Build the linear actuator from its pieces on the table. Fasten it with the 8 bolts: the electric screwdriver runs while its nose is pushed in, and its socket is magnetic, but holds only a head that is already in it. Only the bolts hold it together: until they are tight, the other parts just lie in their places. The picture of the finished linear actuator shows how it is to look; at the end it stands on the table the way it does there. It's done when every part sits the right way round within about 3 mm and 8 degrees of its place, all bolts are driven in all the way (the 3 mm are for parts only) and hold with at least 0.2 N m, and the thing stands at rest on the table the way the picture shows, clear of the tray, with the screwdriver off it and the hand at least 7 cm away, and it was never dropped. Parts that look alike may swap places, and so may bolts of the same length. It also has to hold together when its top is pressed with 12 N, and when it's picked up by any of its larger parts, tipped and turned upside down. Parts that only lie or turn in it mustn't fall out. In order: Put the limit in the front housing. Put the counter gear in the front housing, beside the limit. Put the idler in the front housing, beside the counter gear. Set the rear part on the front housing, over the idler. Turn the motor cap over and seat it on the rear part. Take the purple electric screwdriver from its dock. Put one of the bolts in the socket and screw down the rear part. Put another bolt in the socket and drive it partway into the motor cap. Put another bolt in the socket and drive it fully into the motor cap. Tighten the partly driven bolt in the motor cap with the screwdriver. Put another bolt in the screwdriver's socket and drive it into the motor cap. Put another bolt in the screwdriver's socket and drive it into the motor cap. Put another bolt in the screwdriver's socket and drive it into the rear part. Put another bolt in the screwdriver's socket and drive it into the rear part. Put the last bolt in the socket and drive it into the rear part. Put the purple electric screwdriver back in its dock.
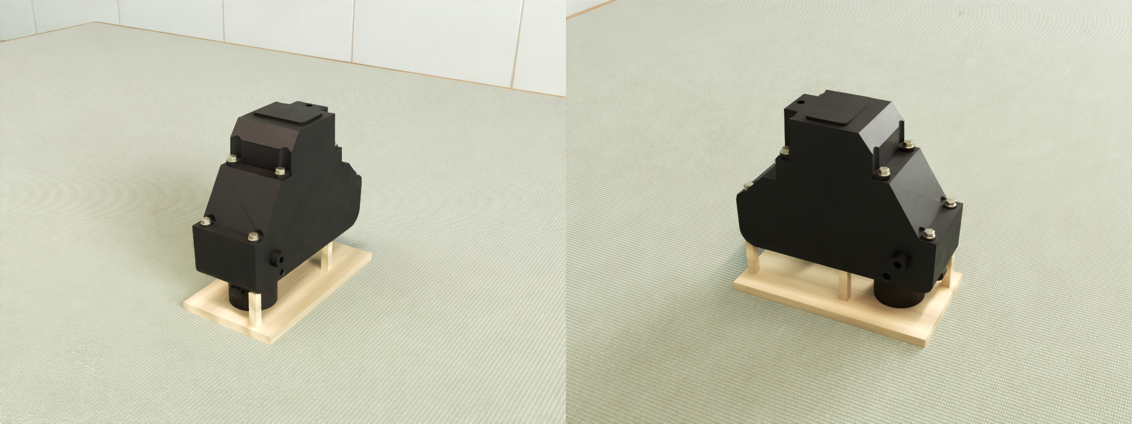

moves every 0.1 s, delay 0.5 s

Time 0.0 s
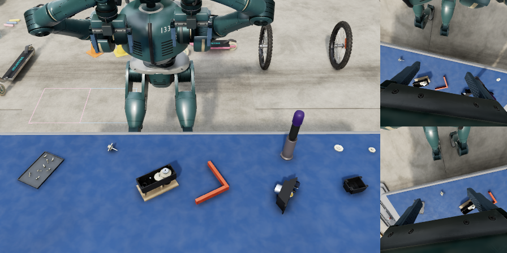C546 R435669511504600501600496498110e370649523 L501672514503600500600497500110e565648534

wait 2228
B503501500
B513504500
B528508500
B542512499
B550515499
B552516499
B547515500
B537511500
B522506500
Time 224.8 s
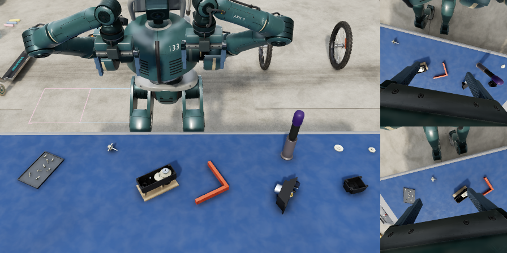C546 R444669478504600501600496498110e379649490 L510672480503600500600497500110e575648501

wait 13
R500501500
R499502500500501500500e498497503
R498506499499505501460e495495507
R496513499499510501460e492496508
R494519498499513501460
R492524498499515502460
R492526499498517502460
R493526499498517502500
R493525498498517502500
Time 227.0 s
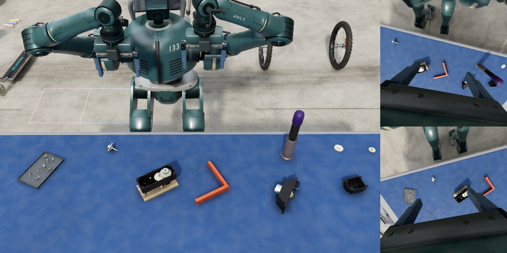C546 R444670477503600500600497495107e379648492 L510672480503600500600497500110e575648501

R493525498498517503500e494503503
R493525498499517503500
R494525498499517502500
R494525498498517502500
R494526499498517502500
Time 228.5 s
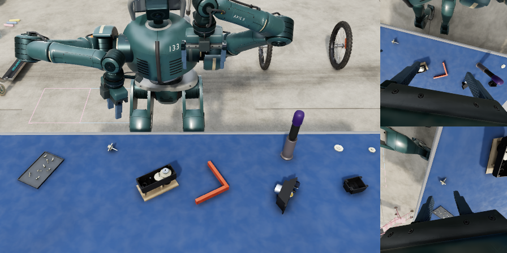C546 R436712473487599495554502416049e369656493 L510672480503600500600497500110e575648501

R493526500498516502500
R493526500498516502500
R493525499498517502500
R493524498498517502500
R494523499498516502500
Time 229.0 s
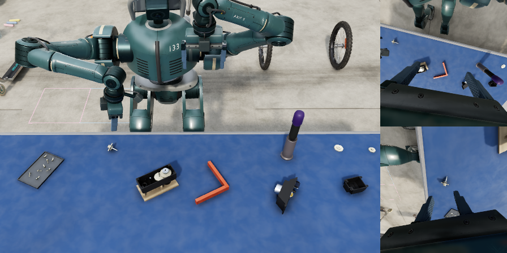C546 R432725472482598497527502404049e369660491 L510672480503600500600497500110e575647501

R494521500498514502500
R495516500499511502500e502504497
R498508499500506501500
R500503499500502500500
hold
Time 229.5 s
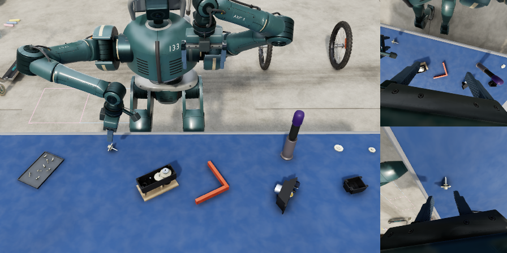C546 R429739470477597500495499400049e369665488 L510672480503600500600497500110e575647501

hold
hold
hold
hold
hold
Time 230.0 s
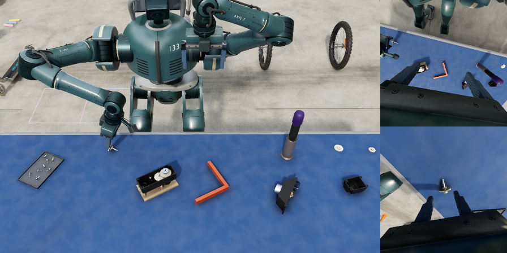C546 R426747469474597503475497403049e369668486 L510672480503600500600497500110e575648501

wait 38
R499501500
R499503499
R498507498
R497511498
R495514498
R495515499
R497513500
R498509500
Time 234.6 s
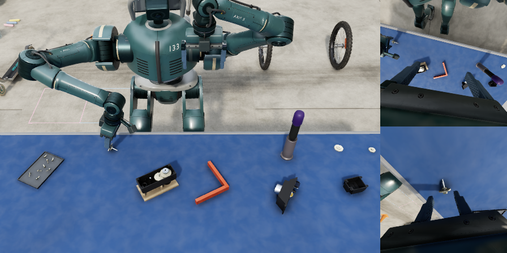C546 R426748469475597503476497403049e369668486 L510672480503600500600497500110e575648501

R499506501
R499504501
hold
R500501500
R500500500500500500495
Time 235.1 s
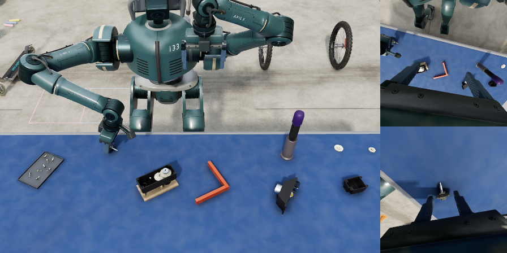C546 R424755468475597503476497403049e368672486 L510672480503600500600497500110e575648501

hold
R500500500500500500495
R500500500500500500495
hold
R500500500500500500495
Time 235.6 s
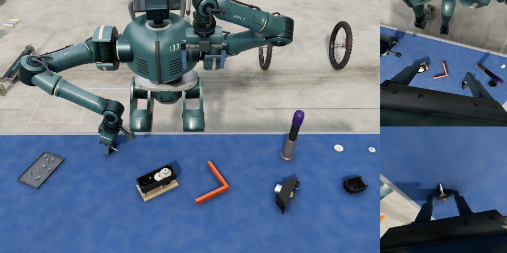C546 R424757469475597503476497403049e368673485 L510672480503600500600497500110e575648501

hold
R500500500500500500495
hold
R500500500500500500495
hold
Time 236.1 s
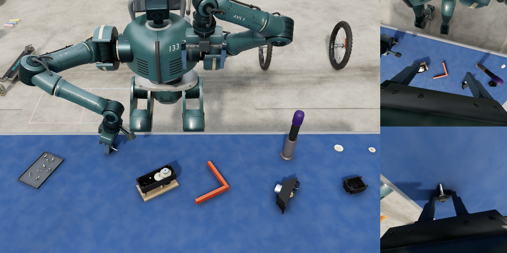C546 R424757469475597503476497403034e368673485 L510672480503600500600497500110e575648501

R500500500500500500504
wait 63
R500498500 L500501499
R500495500 L499502498500501501460e501499503
R501488499 L497508494500504504460e504501504
R502480499 L495515489501506507460e508505503
R504476499500501498500 L494522484502509509460
R507475498500501496500 L492526481501511511460
R514481496501500492500 L490526480501511512460
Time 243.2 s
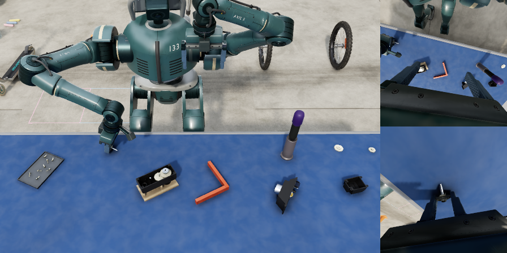C546 R424757469475597503476497403033e368673486 L510672480503600500600497500110e575648501

R523487494501500487500 L491525480501511512460e507520493
R528493493501501483500e496503503 L490525480501511512460
R529494494501501482500 L490526480501511512463
R531493493501501481500 L490527479501512512500
R532493493501501481500 L490526479501512512500
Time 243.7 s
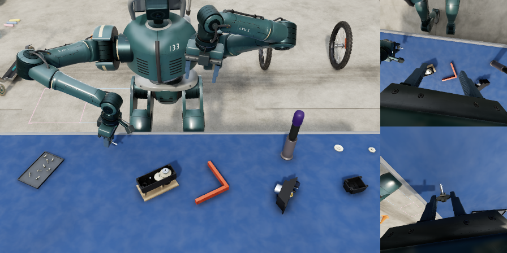C546 R425746468478597503475497403033e367668488 L506681474489599503598511486073e579653500

R532493492501501482500 L490526480502511512500
R533493491501501482500 L490526480502511512500
R532493491501501481500 L490526481501511512500
R531493492501500481500 L491526482501511512500
R531492491501501481500e501513496 L492523483501510511500
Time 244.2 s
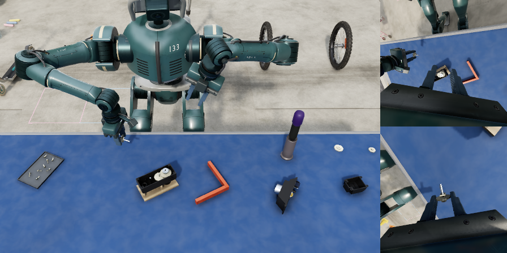C546 R438741465504600505474505404033e365671489 L501693464471595509590531468033e581665494

R531490490501501481500 L493519485500509509500
R531488490501501482500 L494513490500506506500
R531489490501501482500 L497508495500503503500
R531490492501501481500 L499503498500501502500
R531490493501501481500 L500501500
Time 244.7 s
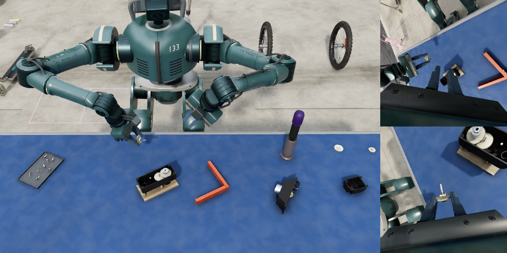C546 R457735460541591506477517404033e364678487 L495708453452585522569552450018e579678488

R531489493501501481500
R531489493501501481500
R527489493501501483500
R524490495501501485500
R517493496501501489500
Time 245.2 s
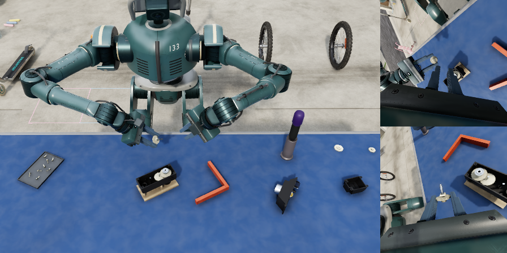C546 R474728454570571507483526405033e367687484 L492714449446579528558560444018e576684484

R509497498501500494500
R504499499500500497500
hold
hold
hold
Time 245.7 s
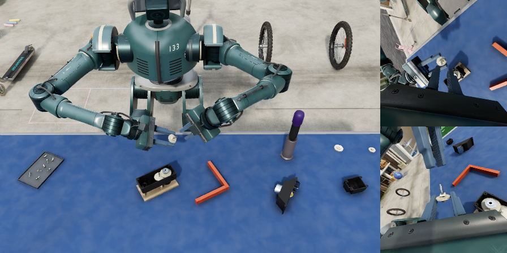C546 R487722450588547507491532406033e372700481 L492715449445579528558560444018e577684484

hold
hold
hold
hold
hold
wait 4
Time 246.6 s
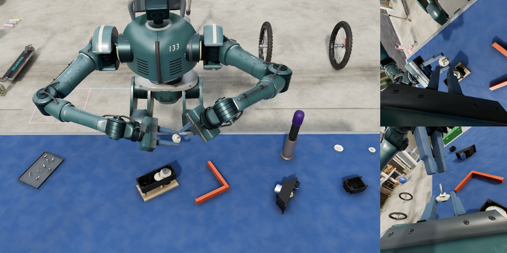C546 R491721450592539507493533406033e373704481 L492714449446579528558560444018e577684484

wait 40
L499502501500501500500
L497505502500502501500
L495509504500502501500
L492512505501502501500
L491512505501502501500
L493509504
L495506503
L497504502
hold
hold
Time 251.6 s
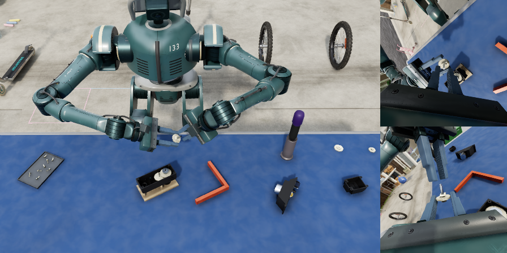C546 R491721450592539507493533406033e373703481 L490718451445578530555561443018e576686484

L500500500500500500495
hold
L500500500500500500495
hold
L500500500500500500497
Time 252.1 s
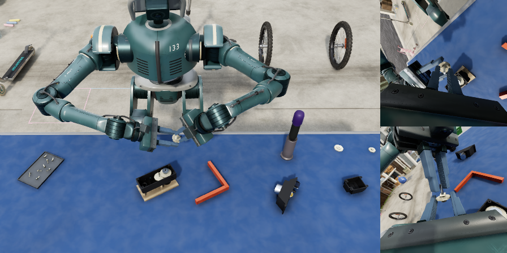C546 R491721450592539507493533406033e373703481 L488721452445578531554561442018e576687483

hold
L499500500500500500497
hold
hold
L500499500500500501504
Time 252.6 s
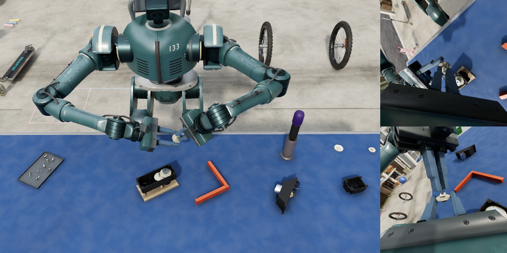C546 R491721450592539507493533406033e373703481 L488721452445578531554561443010e576687483

hold
hold
L500500501500500500500
hold
hold
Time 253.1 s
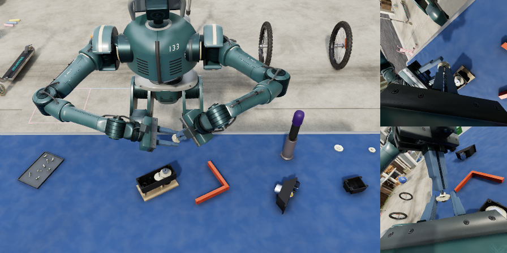C546 R490721450592539507493533406033e373704481 L488721452446578531555561442004e575687483

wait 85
R500500500500500500514
R500500500500500500512
hold
L500500499
R500499500
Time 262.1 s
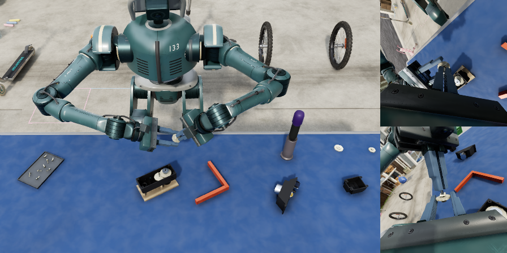C546 R491721450592539507493533406033e373704481 L488721452445578530555561442004e576687483

R498498500
R493496499
R485493498 L499500499499501500500
R477491498500500501500e485491509 L496501496497504499500
R472491501500500503500 L493502493495508497500
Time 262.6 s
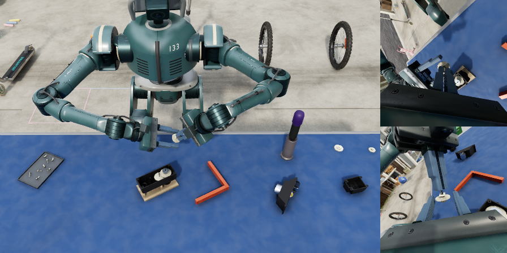C546 R491721450592539507493533406045e373704481 L488721452445578531554561442004e576687483

R467495505499500508500 L490504491494511496500
R462501510499500512500 L488504489492513495500
R459504514498500515500 L487503488491513495500
R456505517498499516500 L486503487491514495500
R455504516498499517500 L486504487491514495500
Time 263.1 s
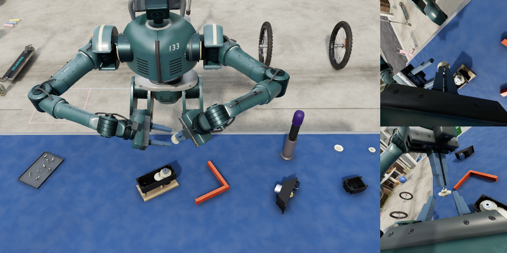C546 R483717449591540507493533406045e369702483 L487721451447579531552559438004e574687482

R454504514498500517500 L486504486491514494500
R457502512498500517500 L486504485491514495500
R461501512499500515500 L486504485491514495500
R471501510499500512500 L486504486491514495500
R483501506500499507500 L485503487491514495500
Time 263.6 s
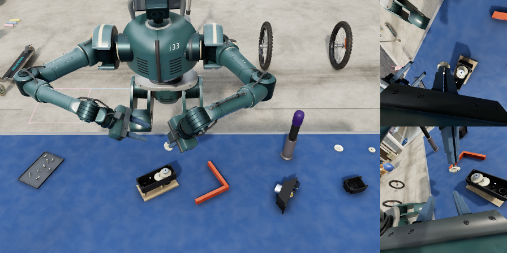C546 R462719456579562505485527405045e356692494 L481724445463588530539544419004e561684475

R493500502500499503500 L486502487491513495500
L486502487491513495500
L486502486491514495500
L486503485491514495500
L486503485491514495500e473493501
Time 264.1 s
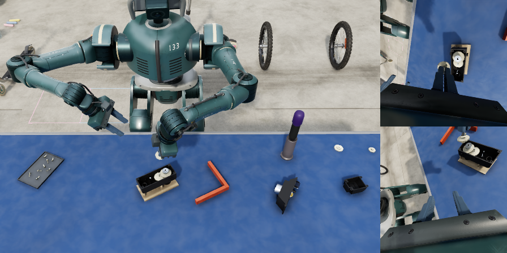C546 R442720463560580503479519404045e348686505 L474727437479595522518526405004e545681469

Re500496501 L485503485490514495500
R500500501 L486505487491513495500
L489509489493511496500
L491514491495508498500
L494518495497505499500
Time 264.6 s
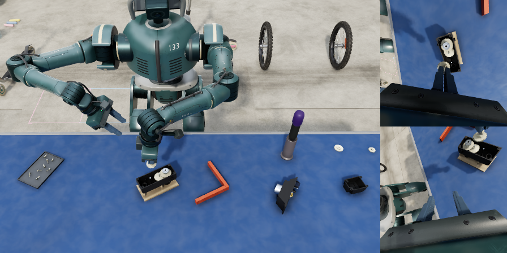C546 R441720463559581503479519404045e347685506 L467729428492599510494510401004e530679468

L498517498
L499511500
L500504500
L500501500
hold
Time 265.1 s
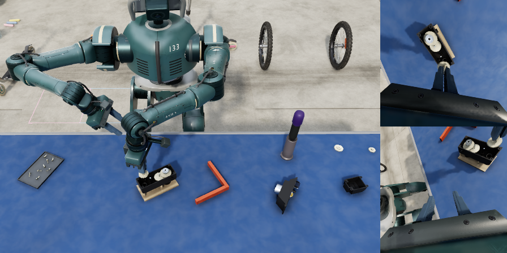C546 R442720463559581503479519404045e347684506 L462733422500600498475498403004e518678469

hold
hold
hold
hold
hold
hold
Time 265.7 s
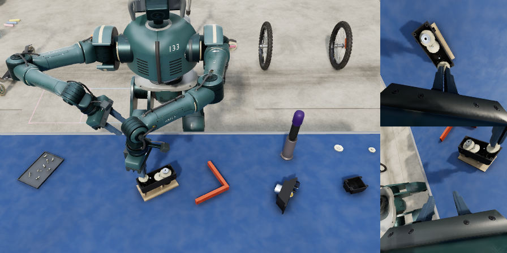C546 R442720463559581503479519404045e347684506 L461738421500600497473497404004e518681468

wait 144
L500501500
hold
L500503501
L500504501500500501500
L501505500
L501505499
L501505499
L501504500
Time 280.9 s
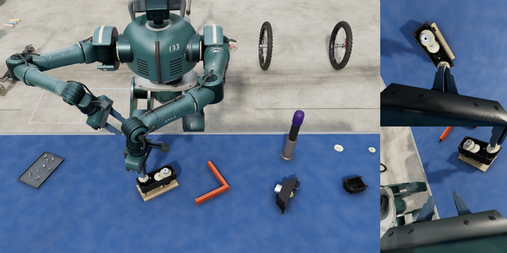C546 R442720463559581503479519404045e347684506 L461738421500600497473497404004e518681468

L500504500
L500505500
L499506499
L499506499
L499505499
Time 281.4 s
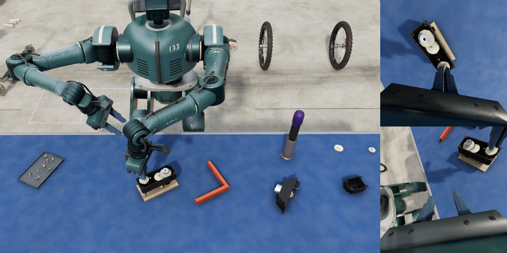C546 R441720463559581503479519404045e347684506 L462741421499600497473497404004e519683468

L499504499
L499503500
L499503500
L500502500
L500501500
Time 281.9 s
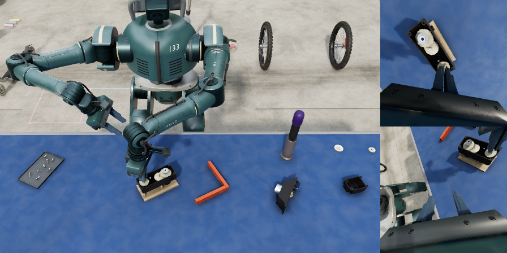C546 R442720463559581503479519404045e347684506 L461744421499600497473497404004e519684468

hold
L500501500
L500502500
L500503500
L500503500
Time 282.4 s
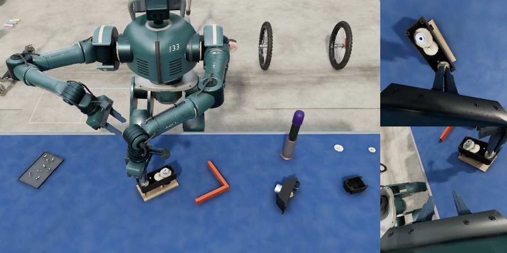C546 R442720463559581503479519404045e347684506 L461745421499600497473497404004e518685468

L499503500e499498500
L499503500
hold
hold
hold
hold
